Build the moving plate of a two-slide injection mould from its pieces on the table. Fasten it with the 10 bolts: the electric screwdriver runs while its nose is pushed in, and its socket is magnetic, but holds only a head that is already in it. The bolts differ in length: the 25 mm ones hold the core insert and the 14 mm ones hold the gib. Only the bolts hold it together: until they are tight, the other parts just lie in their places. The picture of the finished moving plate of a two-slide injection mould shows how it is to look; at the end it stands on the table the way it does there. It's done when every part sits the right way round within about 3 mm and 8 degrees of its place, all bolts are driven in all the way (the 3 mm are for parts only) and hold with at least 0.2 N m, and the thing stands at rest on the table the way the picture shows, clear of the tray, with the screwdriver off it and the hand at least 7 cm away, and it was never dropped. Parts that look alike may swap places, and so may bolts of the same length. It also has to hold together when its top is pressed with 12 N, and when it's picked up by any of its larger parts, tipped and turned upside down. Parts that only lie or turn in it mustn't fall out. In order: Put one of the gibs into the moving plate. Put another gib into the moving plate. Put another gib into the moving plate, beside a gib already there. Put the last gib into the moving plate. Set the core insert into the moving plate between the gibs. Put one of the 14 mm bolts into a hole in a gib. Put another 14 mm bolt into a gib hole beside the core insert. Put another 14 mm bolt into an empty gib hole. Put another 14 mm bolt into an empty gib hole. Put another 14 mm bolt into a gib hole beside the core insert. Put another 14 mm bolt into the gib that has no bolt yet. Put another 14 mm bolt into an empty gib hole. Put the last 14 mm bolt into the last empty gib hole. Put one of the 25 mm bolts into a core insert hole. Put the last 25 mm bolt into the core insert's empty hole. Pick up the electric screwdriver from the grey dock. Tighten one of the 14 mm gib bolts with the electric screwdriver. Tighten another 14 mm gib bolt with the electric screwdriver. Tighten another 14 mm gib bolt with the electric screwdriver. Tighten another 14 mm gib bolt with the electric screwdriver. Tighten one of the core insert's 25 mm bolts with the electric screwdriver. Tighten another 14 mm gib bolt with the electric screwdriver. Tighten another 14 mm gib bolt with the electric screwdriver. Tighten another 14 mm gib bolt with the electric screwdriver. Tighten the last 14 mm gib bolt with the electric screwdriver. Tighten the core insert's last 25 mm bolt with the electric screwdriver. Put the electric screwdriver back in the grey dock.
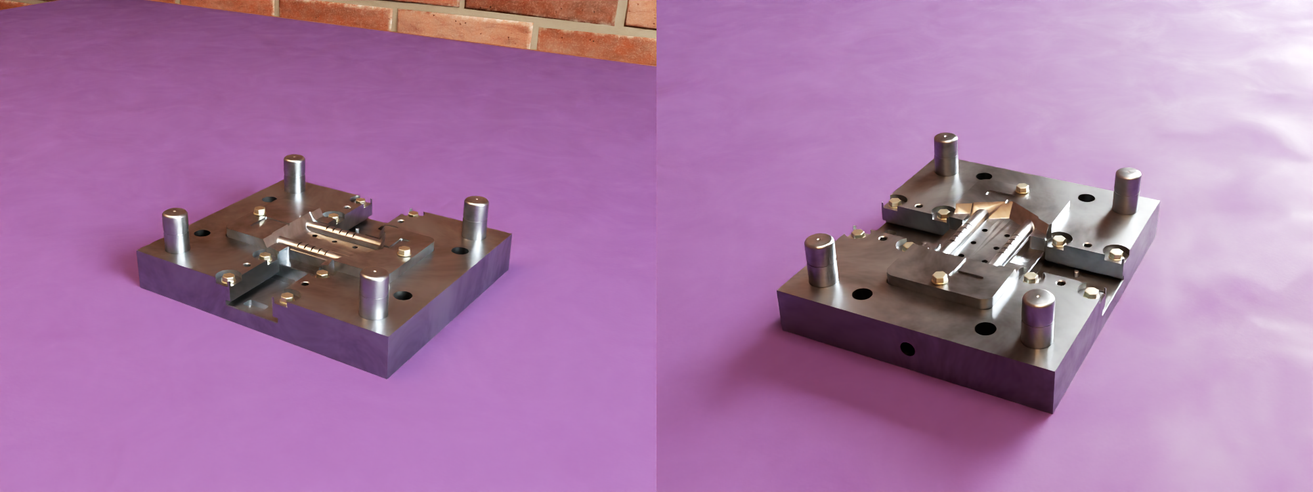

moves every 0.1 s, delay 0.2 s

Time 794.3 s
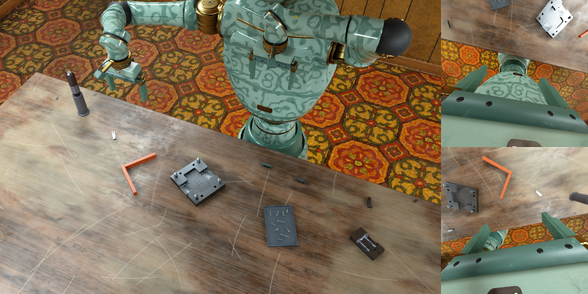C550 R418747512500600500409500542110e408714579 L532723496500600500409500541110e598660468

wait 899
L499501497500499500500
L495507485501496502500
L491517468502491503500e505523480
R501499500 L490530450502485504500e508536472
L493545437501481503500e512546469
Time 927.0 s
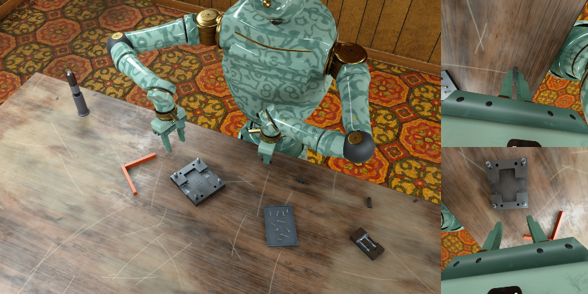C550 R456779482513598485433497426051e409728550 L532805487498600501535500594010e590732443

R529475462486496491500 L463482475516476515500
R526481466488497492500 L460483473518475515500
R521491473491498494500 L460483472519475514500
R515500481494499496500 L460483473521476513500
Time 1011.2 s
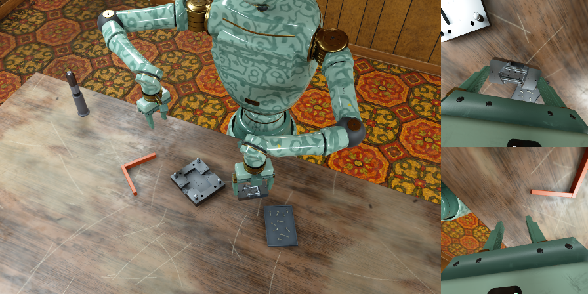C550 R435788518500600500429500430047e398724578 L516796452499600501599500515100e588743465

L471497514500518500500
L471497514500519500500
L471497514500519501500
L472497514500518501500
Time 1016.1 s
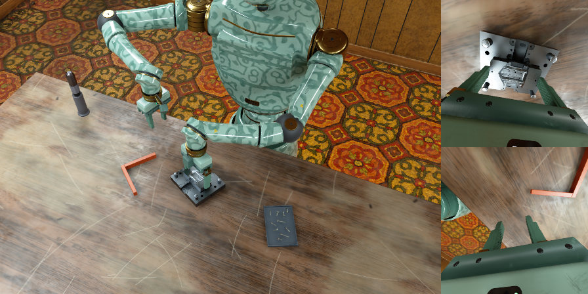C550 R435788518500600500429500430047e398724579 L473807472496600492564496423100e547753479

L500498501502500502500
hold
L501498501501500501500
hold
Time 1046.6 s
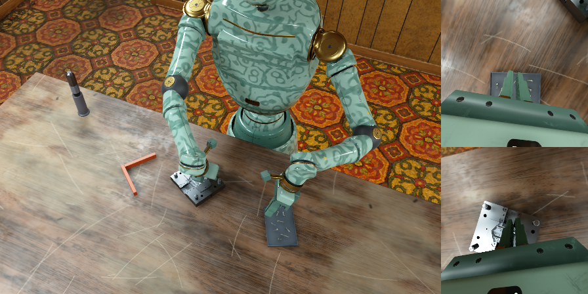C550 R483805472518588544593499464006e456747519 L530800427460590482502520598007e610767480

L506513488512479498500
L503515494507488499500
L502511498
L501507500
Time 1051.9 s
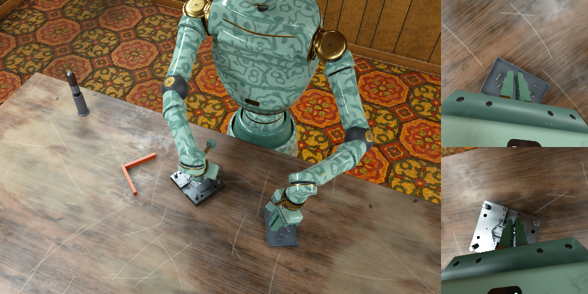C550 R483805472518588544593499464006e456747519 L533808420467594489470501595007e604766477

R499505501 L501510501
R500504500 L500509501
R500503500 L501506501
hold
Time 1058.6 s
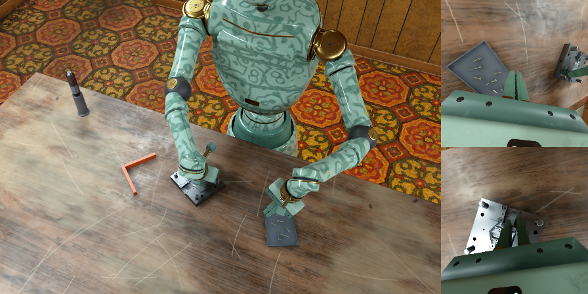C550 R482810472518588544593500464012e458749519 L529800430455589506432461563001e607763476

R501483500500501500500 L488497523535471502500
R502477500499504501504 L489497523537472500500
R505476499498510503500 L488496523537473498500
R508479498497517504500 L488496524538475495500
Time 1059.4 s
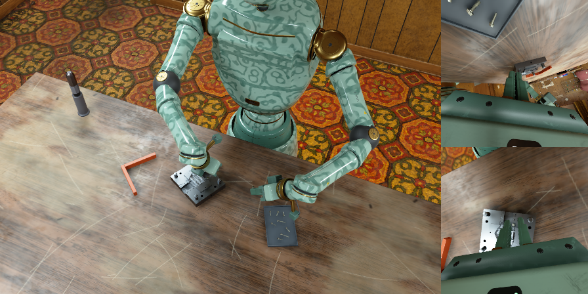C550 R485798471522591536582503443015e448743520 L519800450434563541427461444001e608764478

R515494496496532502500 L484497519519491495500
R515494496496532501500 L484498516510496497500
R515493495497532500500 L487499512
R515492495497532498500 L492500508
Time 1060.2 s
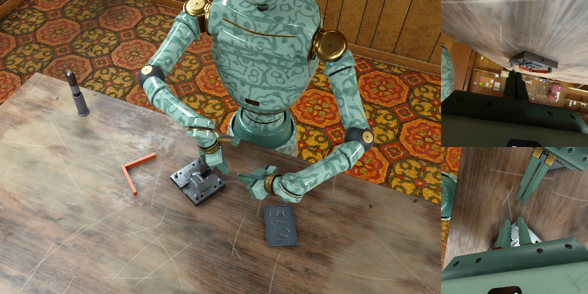C550 R497792467533594498502498400015e436742526 L510798463430548552441501420001e605767479

R514492496499529492500
R512492497499526492500
R509494498499519493500
R505497499499511495500
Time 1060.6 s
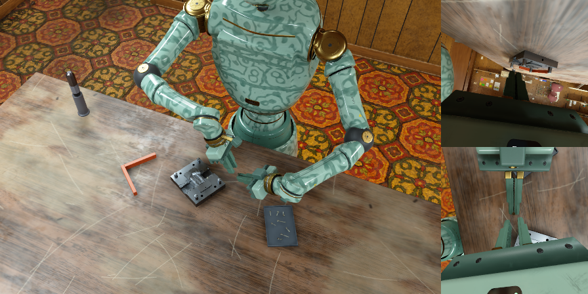C550 R504789465538590478453498412015e432741528 L509798463430548552441501420001e605767479

R502498499500506498500
R501499500
hold
hold
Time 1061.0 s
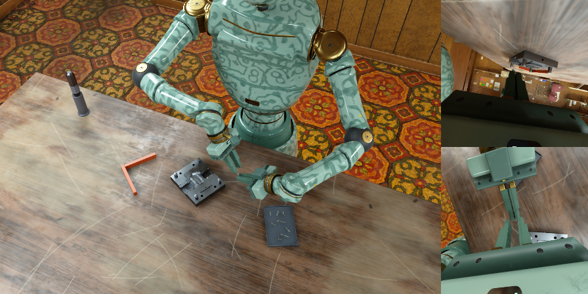C550 R506788464539588472440501420015e432742528 L509798463430548552441501420001e605767479

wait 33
R501501500
R502503499
R503506498
R504508497
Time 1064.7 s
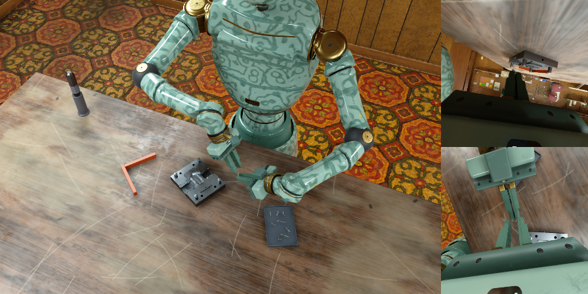C550 R506788464538588472440501420015e432742528 L509798463430548552441501420001e605767479

R504509497
R503508498
R502505499
R501502500
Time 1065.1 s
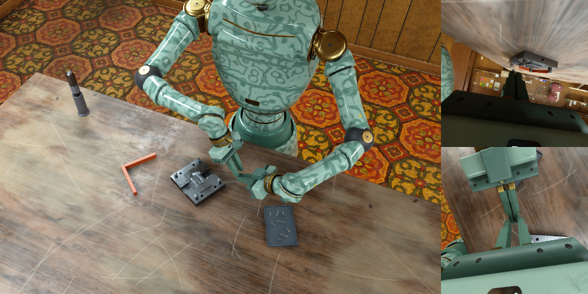C550 R507792463538588472440501420015e434744527 L509798463430548552441501420001e605767479

R501501500
R501501500500500500485
R500500500
hold
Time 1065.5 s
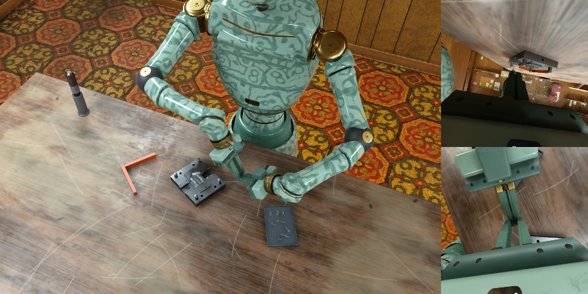C550 R508793462538588472440501420015e435745527 L509798463430548552441500420001e605767479

hold
hold
hold
hold
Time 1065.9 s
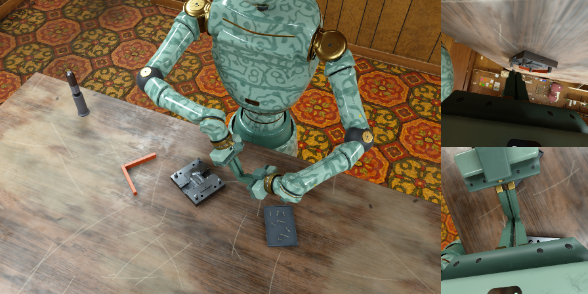C550 R508793462539588472440501420006e435745527 L509798463430548552441500420001e605767479

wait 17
L500500501500500500515
L500500501500500500507
hold
hold
L501498500
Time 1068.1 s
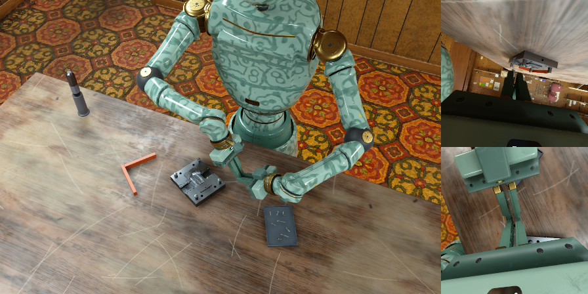C550 R508793462538588472440501420006e435745527 L509799463430548552441501419007e605767479

R501498501 L504496498
R500497501 L508495494499500499500
R497496502500498500500 L514494488497500497500
R490497505500495500500e491496505 L520496481492500493500
R479501511500489501500 L527501474483501485500
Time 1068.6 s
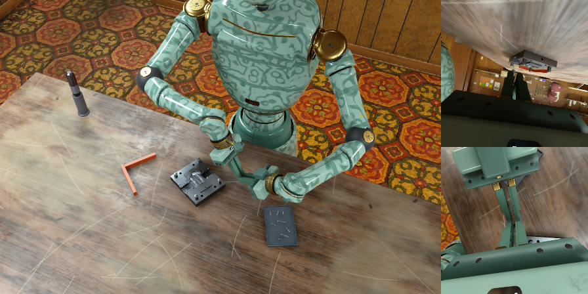C550 R508793462539588472440501420006e434744527 L512797462430549552441500419007e606765478

R468506517500484501500 L532506468476503477500
R460510521501481500500 L535509463471504472500
R457511522501479500500 L537509459469504469500
R456512522501478500500 L539509457468505467500
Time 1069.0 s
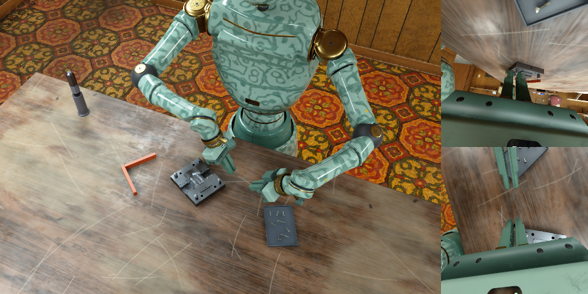C550 R498794467542588479455500411006e425745534 L524798449447576537438494422007e609755473

R460513521500480500500 L540507457469505466500
R469516516500485499500 L539506459472505466500
R480517511500490500500 L536506462475505469500
R490514505500495500500 L526511472481504476500e487504498
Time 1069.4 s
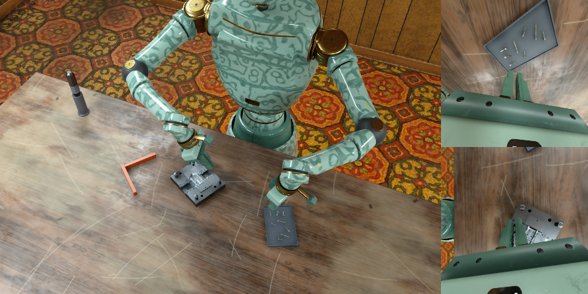C550 R482799475546588491480500402006e419748542 L539801434485599504430493429007e607748470

R497510502 L517514482487503483500
L508514492493502491500
L503510498
R501500501 L501506501
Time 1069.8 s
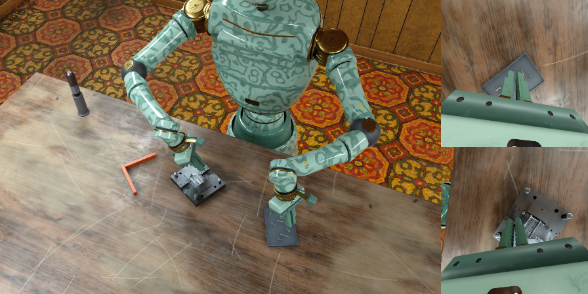C550 R476805477548588495490500401006e418751545 L551804421520595477425500434007e602748468

L500503501
L499501501
hold
L500500501
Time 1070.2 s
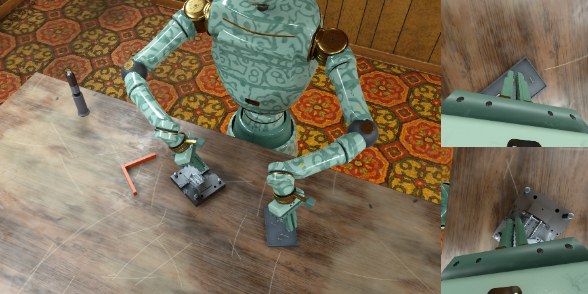C550 R477805477548588495489500401006e418752545 L551807420523594474424500435007e601749469

hold
R500499500
hold
hold
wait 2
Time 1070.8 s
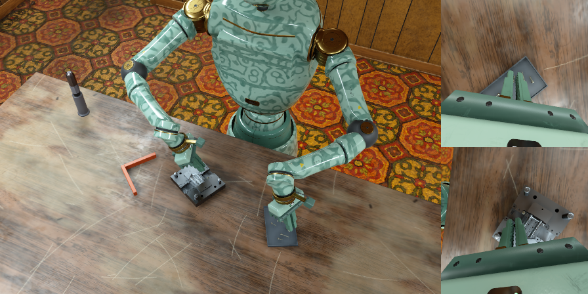C550 R477805477548588495489500401006e418751545 L551807420522594474424500435007e601749469

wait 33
R500500501 L500501500
R500501501500500501500 L499504500500501500500
R500503501 L498508500
R500504500500500502500 L498510500500502500500
R500505500 L499510500
R501504501499500501500 L500508500
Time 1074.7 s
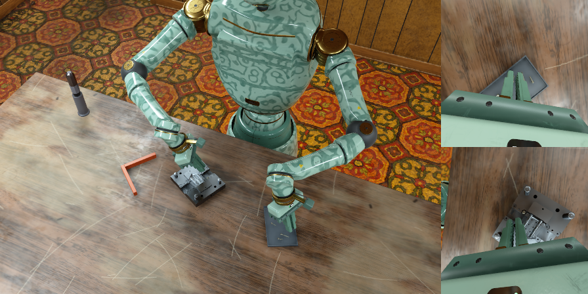C550 R477806477547588495489500401006e418752545 L551809420522594474424500435007e601750469

L501505500
R500501501 L500502500
L500501501
R500501500
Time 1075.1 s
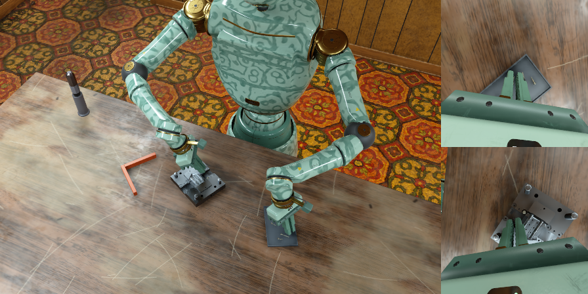C550 R477808478545589495489499401006e418752545 L550813420522594474423500436007e600752470

R500500500
hold
L501500500500500500493
hold
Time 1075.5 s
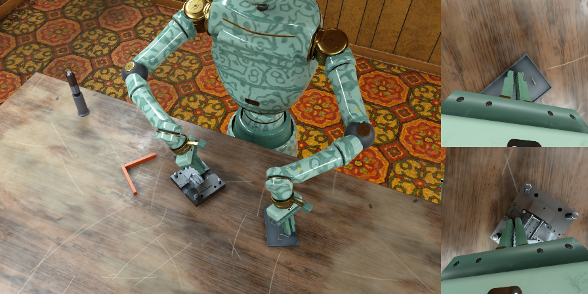C550 R477808478545589495489499401006e418753545 L550813420522594474423500436007e600752470

hold
hold
R500500501
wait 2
R500500500
hold
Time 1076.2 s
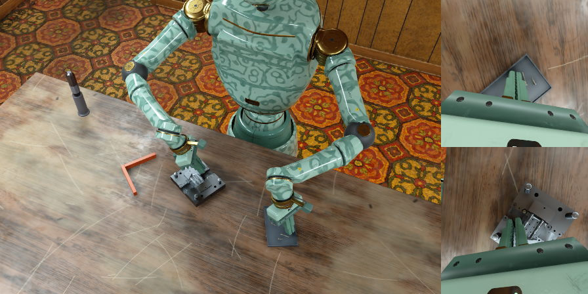C550 R477808478545589494489499401006e418753545 L551813420522594474423500436001e600752470

R501501500
hold
hold
hold
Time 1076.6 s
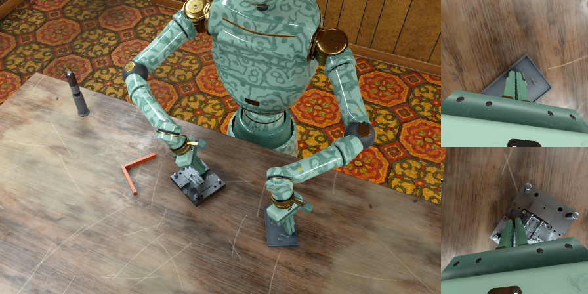C550 R477809478545589495489499401006e418753545 L551813420522594474423500436001e600752470

hold
hold
hold
hold
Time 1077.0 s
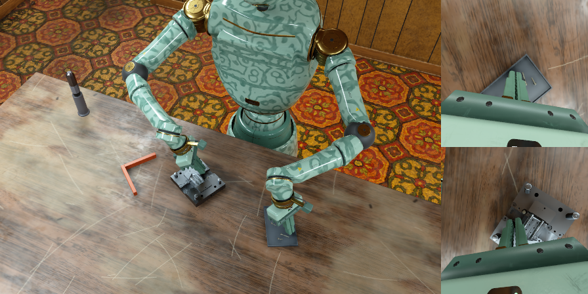C550 R477809478545589494489499401006e418753545 L551813420522594474423500436001e600752470

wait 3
R500500500 L500498501
R500501500 L500495501
R500501501 L500488501
R500501501 L499479501500500501500
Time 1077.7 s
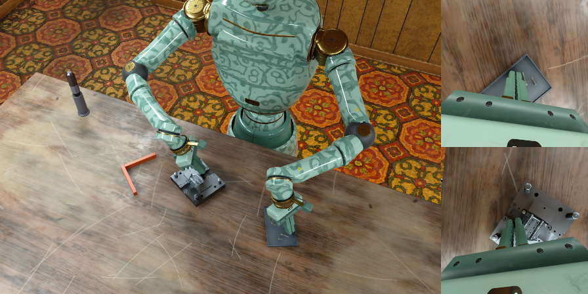C550 R477809477545589495489499401006e418753545 L551813420522594474423500436001e600752470

R500501501 L495474506504499505500
R500501500500500500514 L488474514509498512500
R500500500500500500505 L478482524516496520500
L469491535523495528500
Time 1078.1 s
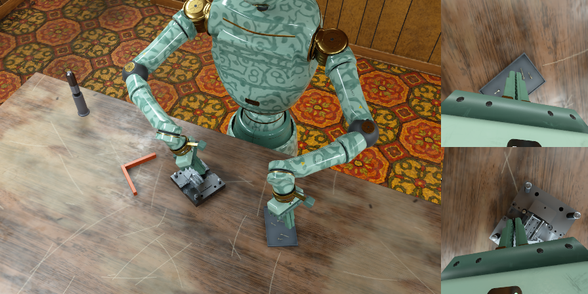C550 R477809478545589495489499401006e419753545 L549805422517596477423498436001e602749469

L464496540528494532500
L463496542530494534500
R501498501 L463495542531494533500
R501495501 L463493542532494532500
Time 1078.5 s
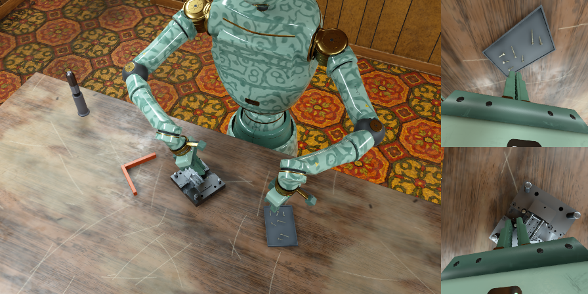C550 R476809477545589495489499401011e419753545 L536802436478597509431491428001e607749470

R501487500 L464492540531495530500
R503478499500501500504 L467492536529497527500
R511472495500506501500 L471493531522498520500
R523472490500512501500 L475496524513499511500
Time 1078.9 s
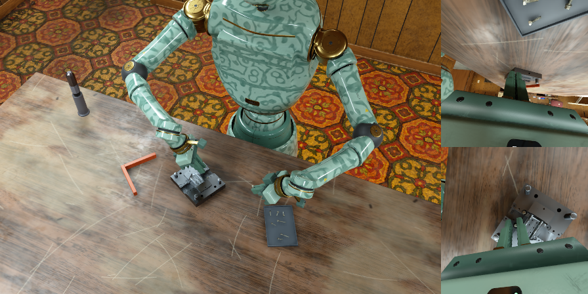C550 R477806477545589494489499401011e418752545 L520800453439567543439496420001e609759475

R534476485500517500500 L481498517506499505500
R541481482500521499500 L488500511
R544483480500523498500 L494500506
R543484480500523498500
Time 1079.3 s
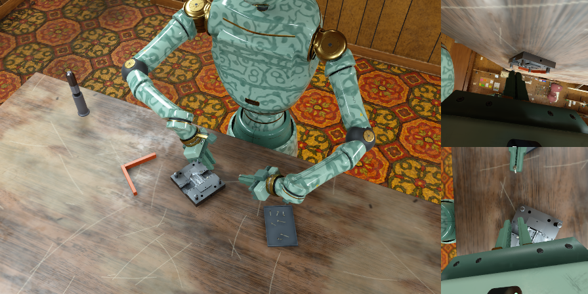C550 R487795473543589486470499405015e420746540 L510798462430548552441501419001e606766478

R535487484499519498500
R525490488499513498500
R514494493499507499500
hold
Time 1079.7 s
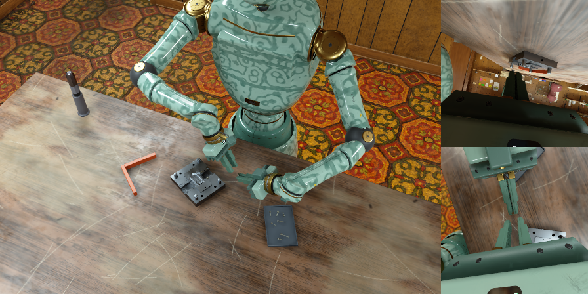C550 R504789466539588474444500417015e429742530 L509799463429548552441501419001e605767478

R501499500
hold
hold
hold
